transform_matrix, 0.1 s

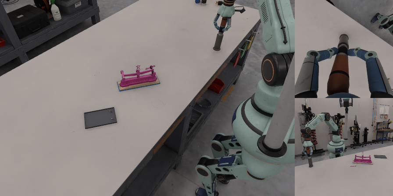R 367 -475 150, 1 -3 -100, 1 100 -3, 25, tips 0 -25 145, 16 9 142, -15 9 143. Base. Camera -11 782 836, 41 -55 -73, -80 -60 -1
matrix: -1.000 0.010 0.006 0.367 0.010 1.000 -0.026 -0.475 -0.007 -0.026 -1.000 0.150; gripper: 0.025; thumb: 0.000 -0.025 0.145; index: 0.016 0.009 0.142; middle: -0.015 0.009 0.143
base: 0.000 0.000 0.000

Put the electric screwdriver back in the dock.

matrix: -1.000 0.010 0.005 0.367 0.009 1.000 -0.027 -0.475 -0.006 -0.027 -1.000 0.149; gripper: 0.032; thumb: 0.000 -0.029 0.145; index: 0.020 0.011 0.142; middle: -0.019 0.011 0.143
